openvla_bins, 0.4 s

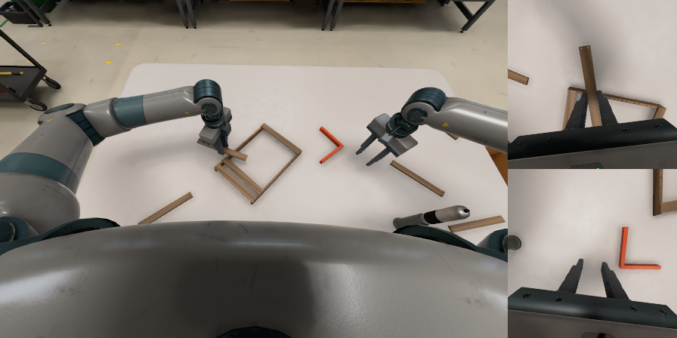R 416 -45 690, 0 42 91, -49 -79 37, 44. L -120 -81 721, 0 41 91, 39 -84 38, 24. Base. Camera 703, 0 -42 -91

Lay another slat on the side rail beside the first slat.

199 132 127 128 155 190 88 184 163 114 128 146 170 45 128 128 128
